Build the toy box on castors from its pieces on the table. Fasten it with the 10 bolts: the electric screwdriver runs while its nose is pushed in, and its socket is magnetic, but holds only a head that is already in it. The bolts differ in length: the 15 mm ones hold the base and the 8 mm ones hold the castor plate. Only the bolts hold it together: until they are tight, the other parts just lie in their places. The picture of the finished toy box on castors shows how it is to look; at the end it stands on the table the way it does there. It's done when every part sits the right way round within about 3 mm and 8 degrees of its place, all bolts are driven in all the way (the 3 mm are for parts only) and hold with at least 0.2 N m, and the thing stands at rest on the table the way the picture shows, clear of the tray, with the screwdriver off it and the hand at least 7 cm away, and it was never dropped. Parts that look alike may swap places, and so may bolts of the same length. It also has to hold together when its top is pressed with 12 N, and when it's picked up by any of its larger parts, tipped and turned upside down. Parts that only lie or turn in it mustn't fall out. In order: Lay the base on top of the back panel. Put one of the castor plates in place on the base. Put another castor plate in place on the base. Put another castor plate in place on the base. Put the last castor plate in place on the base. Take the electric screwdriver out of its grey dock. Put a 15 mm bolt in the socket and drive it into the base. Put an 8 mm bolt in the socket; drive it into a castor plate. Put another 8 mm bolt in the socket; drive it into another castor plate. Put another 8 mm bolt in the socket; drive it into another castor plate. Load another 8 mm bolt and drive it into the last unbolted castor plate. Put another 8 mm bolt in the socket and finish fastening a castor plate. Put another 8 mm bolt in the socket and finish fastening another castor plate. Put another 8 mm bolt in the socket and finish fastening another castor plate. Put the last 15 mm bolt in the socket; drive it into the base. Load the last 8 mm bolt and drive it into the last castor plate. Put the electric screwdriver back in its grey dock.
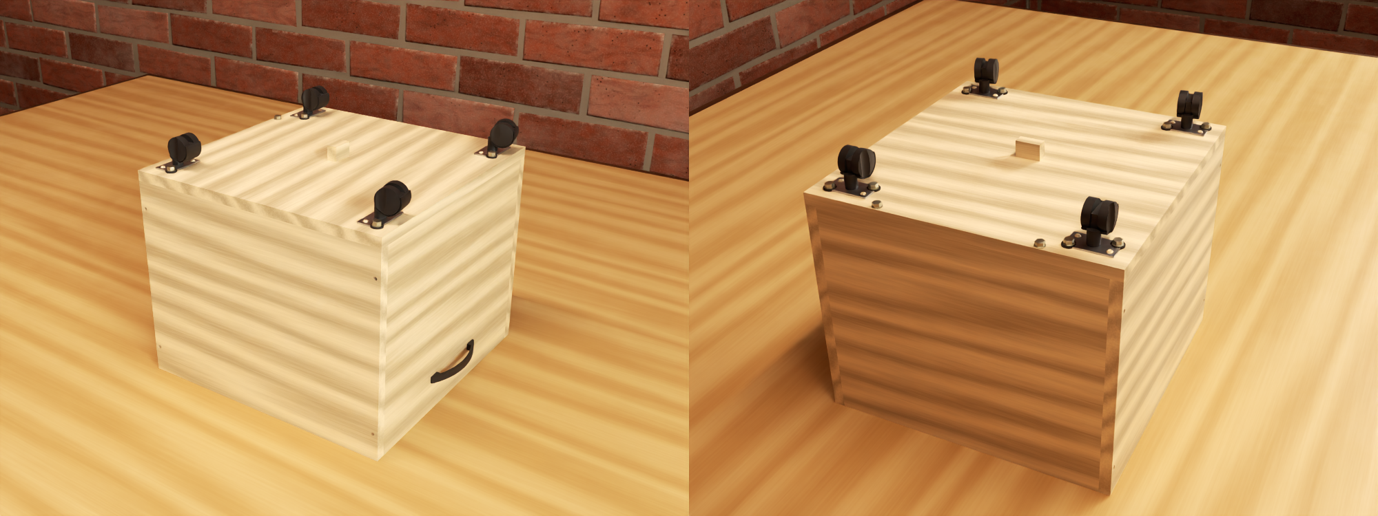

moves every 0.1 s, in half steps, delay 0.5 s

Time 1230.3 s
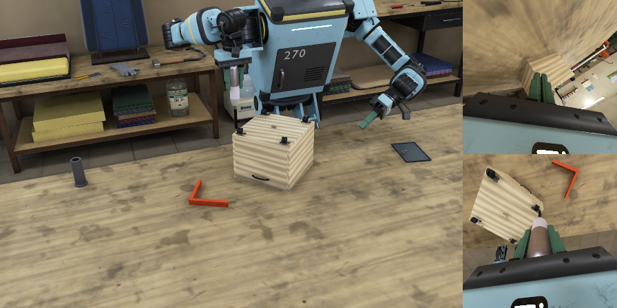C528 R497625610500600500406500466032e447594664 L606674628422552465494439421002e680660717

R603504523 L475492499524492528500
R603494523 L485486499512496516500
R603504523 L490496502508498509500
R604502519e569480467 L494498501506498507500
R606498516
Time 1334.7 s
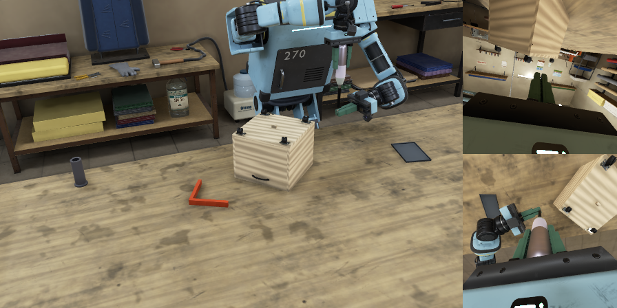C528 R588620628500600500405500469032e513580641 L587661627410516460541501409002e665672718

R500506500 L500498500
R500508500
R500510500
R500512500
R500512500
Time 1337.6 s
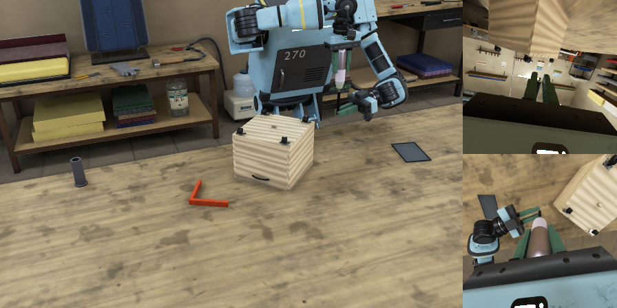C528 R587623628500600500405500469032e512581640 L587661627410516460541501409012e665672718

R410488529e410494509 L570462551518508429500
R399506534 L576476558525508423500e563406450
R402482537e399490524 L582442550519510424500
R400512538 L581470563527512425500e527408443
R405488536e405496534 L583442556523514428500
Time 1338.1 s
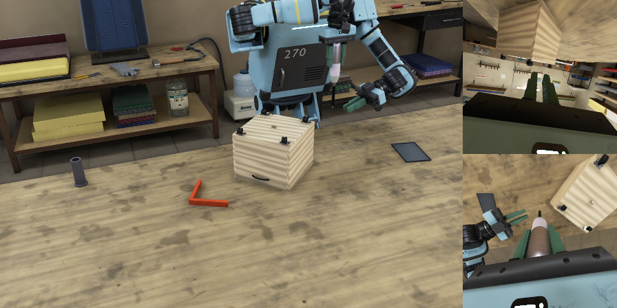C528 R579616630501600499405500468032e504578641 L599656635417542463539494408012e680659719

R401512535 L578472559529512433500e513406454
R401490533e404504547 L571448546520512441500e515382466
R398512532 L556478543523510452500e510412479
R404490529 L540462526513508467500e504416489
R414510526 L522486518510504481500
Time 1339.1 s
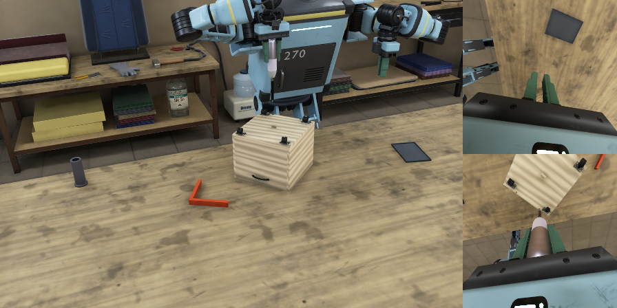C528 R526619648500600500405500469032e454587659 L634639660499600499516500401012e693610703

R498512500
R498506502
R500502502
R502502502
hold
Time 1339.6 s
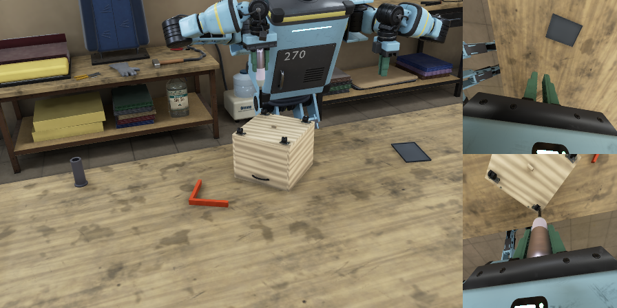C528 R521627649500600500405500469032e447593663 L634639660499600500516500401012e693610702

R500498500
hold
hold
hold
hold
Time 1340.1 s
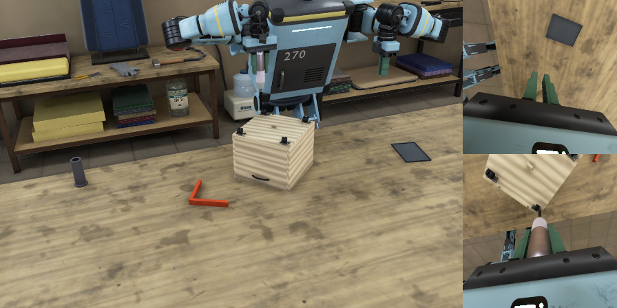C528 R520629650500600500405500469032e447593664 L634639660499600500516500401012e693610702

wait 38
R502500500
R503502497
R503502497
R503500497
Re498492502
R500500500
hold
R498504500
R498504500
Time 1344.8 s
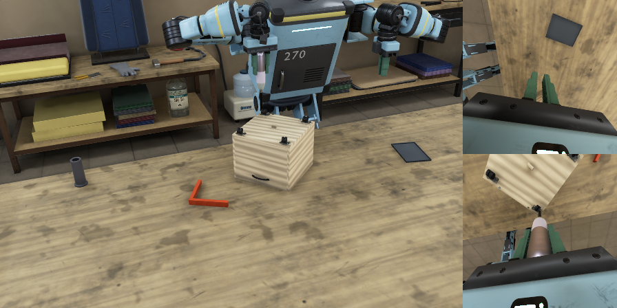C528 R521629649500600500405500469032e448593663 L634639660499600500516500401012e693610702

R500504500
R500500498
R497502497
R497502495
R497502495
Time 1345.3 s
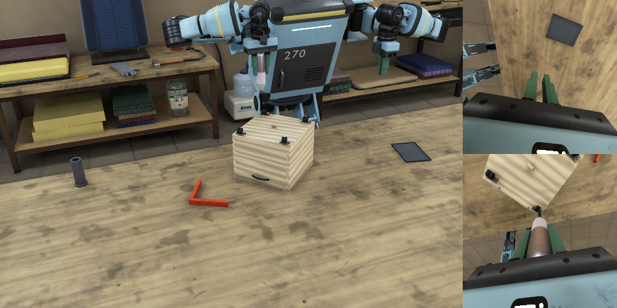C528 R521630649500600500405500469032e447593664 L634639660499600500516500401012e693610703

R499498494
hold
R502496500
R504496501
R505498503
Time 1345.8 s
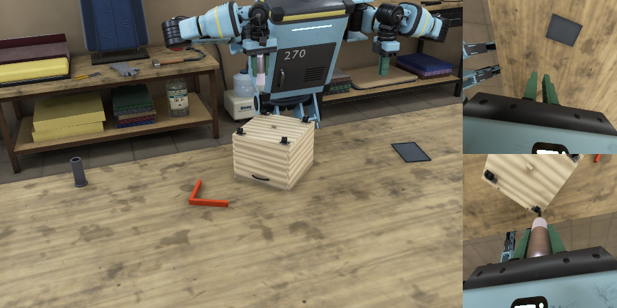C528 R520631649500600501405500469032e447594664 L634639660499600500516500401012e693610703

R503498505
hold
R503498503
R500500500
R500500498
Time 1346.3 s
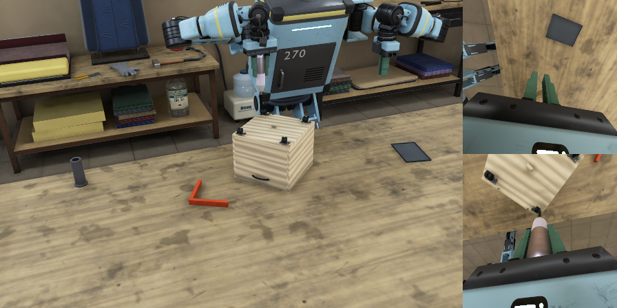C528 R521631648500600501405500469032e448593663 L634639660499600500516500401012e693610703

R499500496
R500500498500500498500
hold
hold
hold
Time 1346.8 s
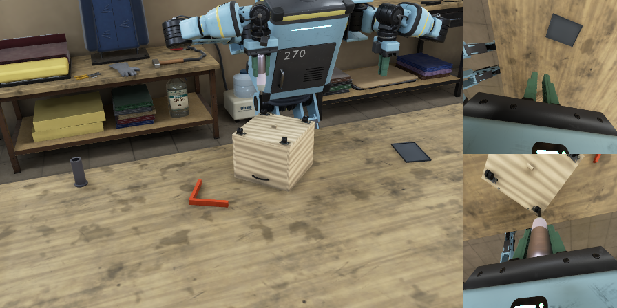C528 R521631649499600500405499469032e447593663 L634639660499600500516500401012e693610703

hold
hold
hold
hold
hold
R502502500
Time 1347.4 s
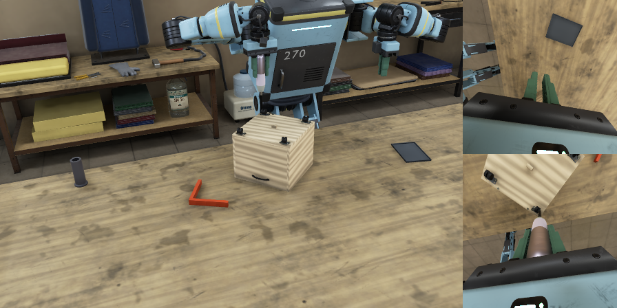C528 R521631649500600500405500469032e447594664 L634639660499600500516500401012e693610703

R500506500
R500506500
R500510500
R500512498
R502512498
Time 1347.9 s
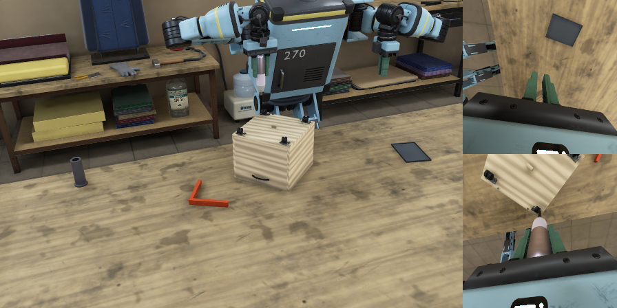C528 R521631649500600500405500469032e447594664 L634639660499600500516500401012e693610703

hold
hold
hold
R500510500
hold
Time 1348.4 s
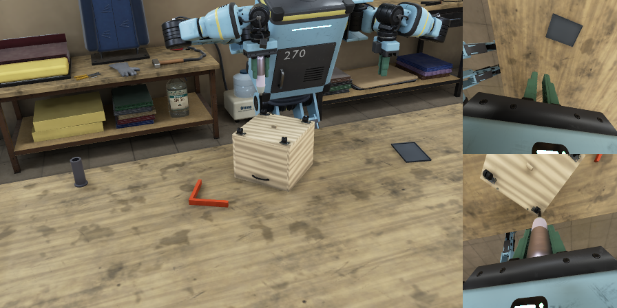C528 R521632649500600500405500469032e447594664 L634639660499600500516500401012e693610703

hold
hold
hold
hold
hold
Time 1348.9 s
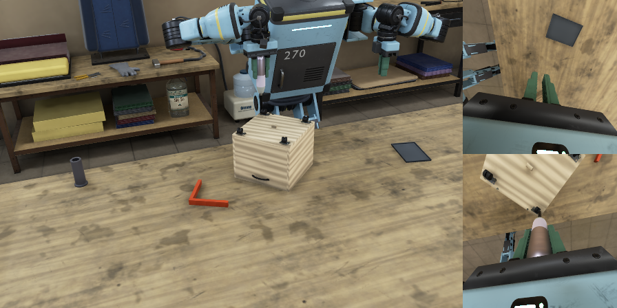C528 R521632649500600500405499469032e447594664 L634639660499600500516500401012e693610703

R500508498
hold
R502510500
hold
hold
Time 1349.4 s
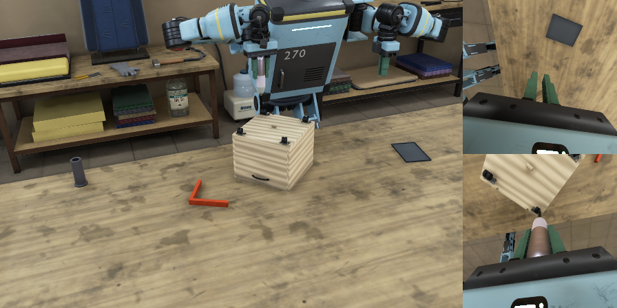C528 R521633649500600500405499469032e447594664 L634639660499600500516500401012e693610703

R500508500
hold
hold
hold
hold
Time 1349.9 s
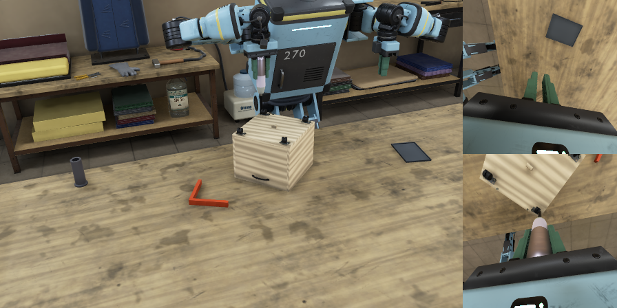C528 R521633649499600500405499469032e447594663 L634639660499600500516500401012e693610703

hold
hold
hold
hold
hold
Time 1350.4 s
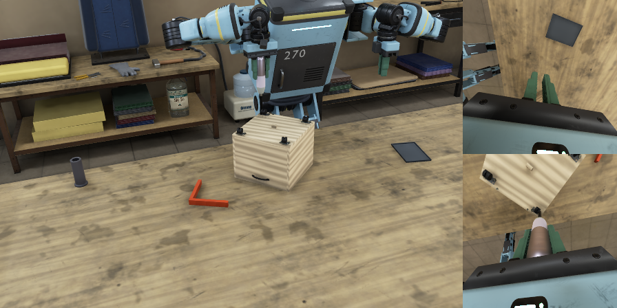C528 R521633649500600500405499469032e447594664 L634639660499600500516500401012e693610703

hold
hold
hold
hold
hold
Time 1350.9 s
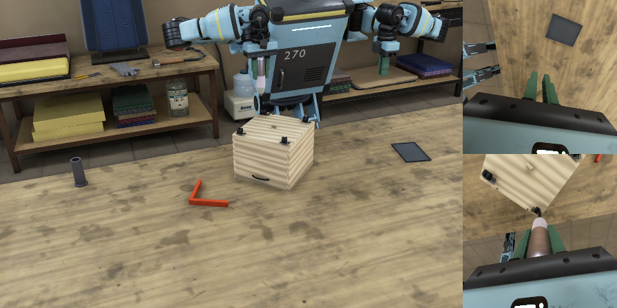C528 R521633649500600500405499469032e447594664 L634639660499600500516500401012e693610703

hold
hold
hold
hold
hold
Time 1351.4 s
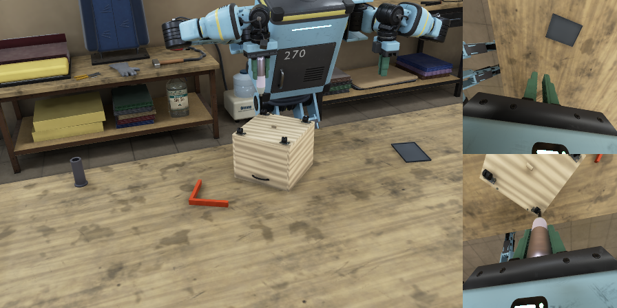C528 R521633649500600500405500468032e447594664 L634639660499600500516500401012e693610703

R500506502
hold
hold
hold
hold
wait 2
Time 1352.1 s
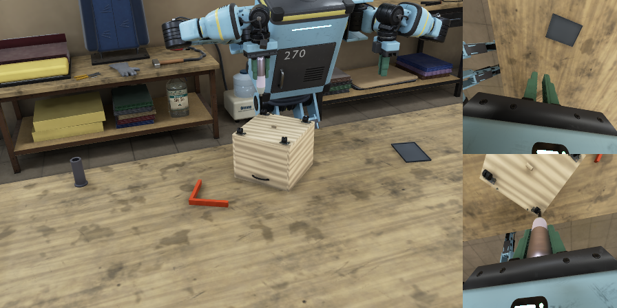C528 R521633649500600499405499469032e447594664 L634639660499600500516500401012e693610703

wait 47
R500504500
R498500500
R498498502500496498500
R498500502500494500500
R500500502500494500500
hold
hold
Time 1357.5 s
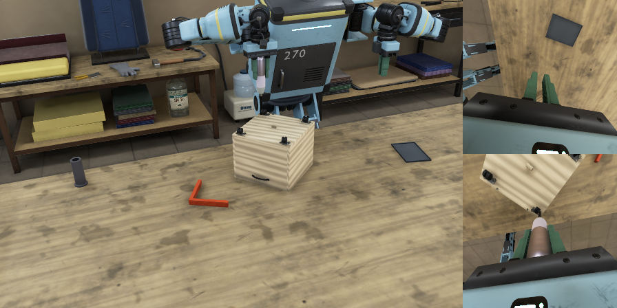C528 R521633649500600500405500469032e447594664 L634639660499600500516500401012e693610703

R500498502
hold
R502494500
R502490500502500500500
R500488500
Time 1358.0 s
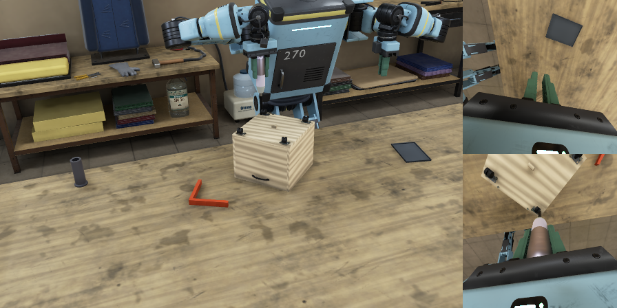C528 R521632649500600499406500465032e447594664 L634639660499600500516500401012e693610703

R500486502
R500486502
R500482500500504500500
R500476498500508500500
R502472498
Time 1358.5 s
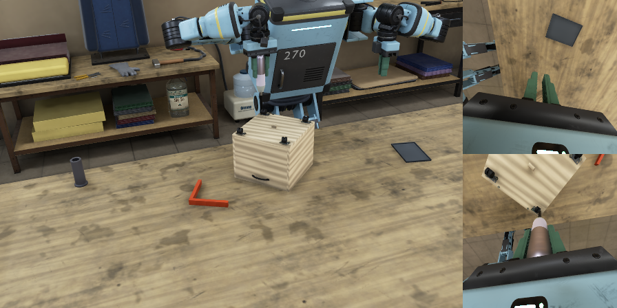C528 R521631649500600500406500465032e447594664 L634639660499600500516500401012e693610703

R502472498
R500480500
hold
hold
hold
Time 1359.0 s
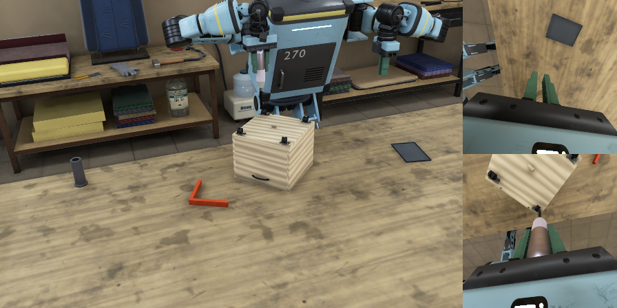C528 R521626649500600500405500469032e448592663 L634639660499600500516500401012e693610703

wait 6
R497498495
R486498484
R473500471
R458502456
R447504444
R441506435
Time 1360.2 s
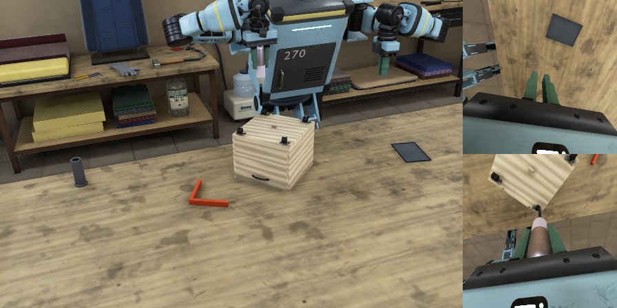C528 R521623649500600500405500468032e448591663 L634639660499600500516500401012e693610703

R440508431e485508517
R444506438
R453504451
R464506465
R477502476
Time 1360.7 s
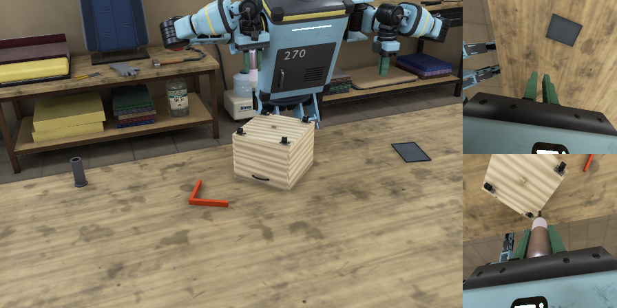C528 R511624638501600500405501468032e443595668 L634639660499600500516500401012e693610703

R489498488
R498498498500500502500
hold
R502498500
hold
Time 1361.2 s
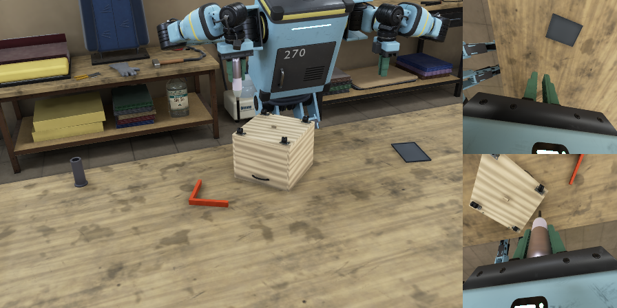C528 R498626624500600500405500469032e441597670 L634639660499600500516500401012e693609703

hold
B500499500
B500497500
B499494500
B499491501
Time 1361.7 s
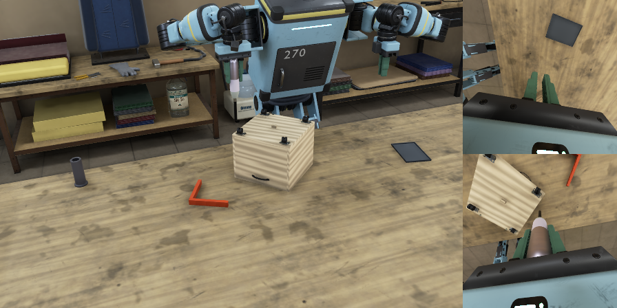C528 R497626623500600500405500469032e441597670 L634639660499600500516500401012e693609703

B499489501
B498487501
B498485500
B498482500
B498480501
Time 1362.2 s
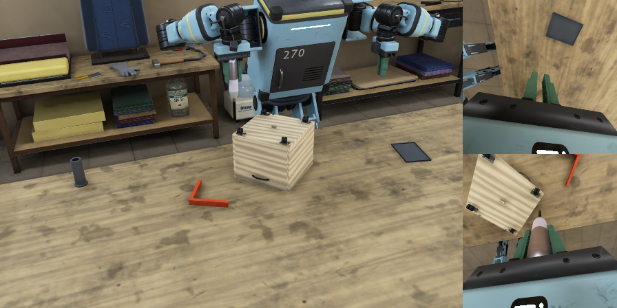C528 R495626623499600500405500468032e439597669 L632639660499600500516500401012e691609703

B497478502
B497476501
B497474501
B497473501
B497471502
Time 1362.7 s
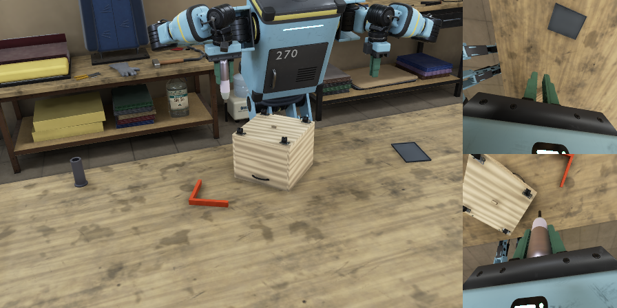C528 R487626621500600500405500468032e431597667 L623639658499600500516500401012e682609701

B496469501
B496467501
B496466502
B496465502
B496464502
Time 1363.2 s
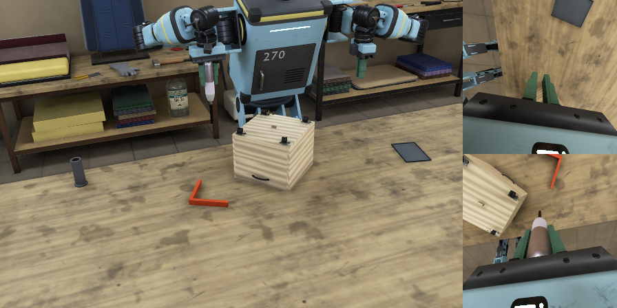C528 R473626618500600500405500468032e417597664 L609639656499600500517500401012e668609700

B496463502
B495462502
B495461501
B495460501
B495460502
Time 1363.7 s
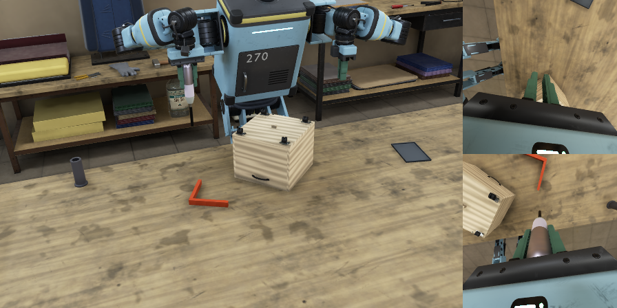C528 R456626614500600500406500467032e399597660 L591639653499600500517500402012e650609697

B495460502
B496460502
B496460502
R500498500 B495460502
B495460502
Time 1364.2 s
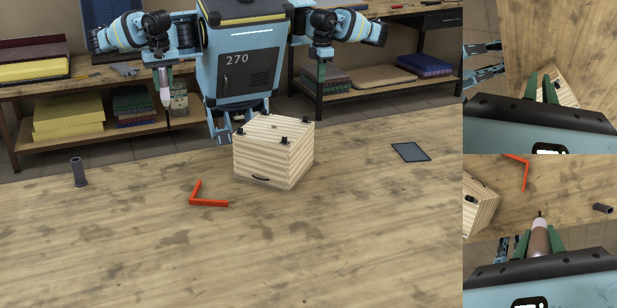C528 R435626610500600500406500467032e378597655 L571639649499600500518500402012e629609694

B495461502
B496461502
B496462502
B496463502
B495464502
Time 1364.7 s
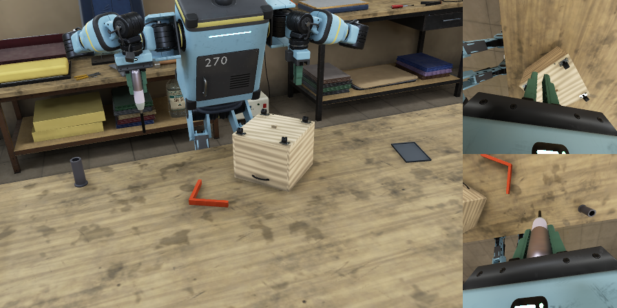C528 R414626605500600500406500466032e357597650 L550639646499600500519500402012e608609690

B495465501
B496467501
B497468501
B497469502
B496471502
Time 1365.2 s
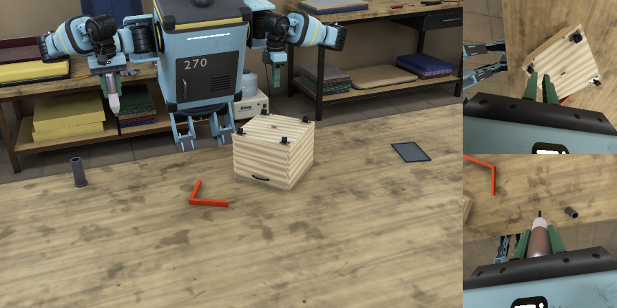C528 R395626600500600500406500465032e338597645 L530639642499600500519500402012e588609687

B496473501
B497475501
B498476501
B498478501
B498481501
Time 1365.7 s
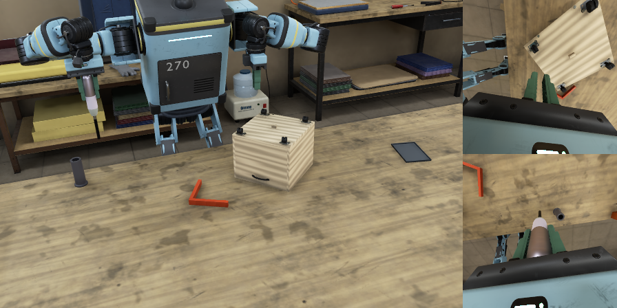C528 R379627596500600500406500465032e321597641 L514639638499600500520500402012e571609684

B498483501
B498485501
B498488501
B498490500
B499492500
